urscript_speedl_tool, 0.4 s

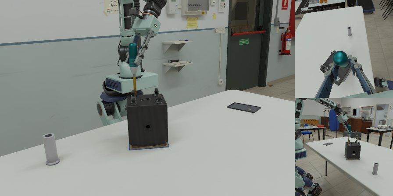R -60 131 1008, -37 82 -45, -78 0 63, 35. Base. Camera 1216, -1 28 96, 100 5 0

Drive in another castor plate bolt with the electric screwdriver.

speedl(in_tool([0.004, -0.003, 0.006, 0.00, 0.00, 0.00]), a=5)
rq_move(209)
set_base([0.000, 0.000, 0.000])
